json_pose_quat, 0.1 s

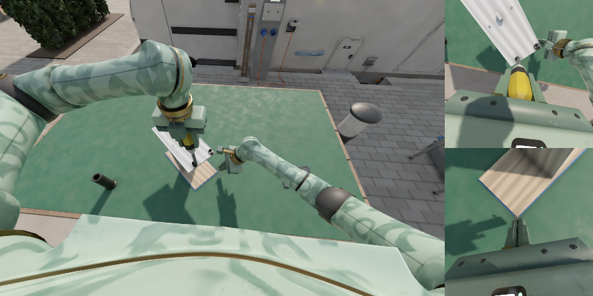R 413 39 44, -1 51 -86, 96 23 13, 2. L 347 125 330, 1 0 -100, 1 -100 0, 33. Base. Head 5 57. Camera 112 7 676, 54 5 -84, 9 -100 0
{"right": {"position": [0.413, 0.039, 0.044], "rotation": [0.163, -0.585, -0.768, -0.207], "gripper": 0.002}, "left": {"position": [0.347, 0.125, 0.330], "rotation": [0.001, 1.000, 0.005, 0.006], "gripper": 0.033}, "base": [0.000, 0.000, 0.000], "head": [0.094, 0.991]}

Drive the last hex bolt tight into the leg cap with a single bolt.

{"right": {"position": [0.409, 0.079, 0.042], "rotation": [0.196, -0.651, -0.702, -0.212], "gripper": 0.000}, "left": {"position": [0.347, 0.124, 0.329], "rotation": [0.004, 1.000, 0.005, 0.005], "gripper": 0.000}}
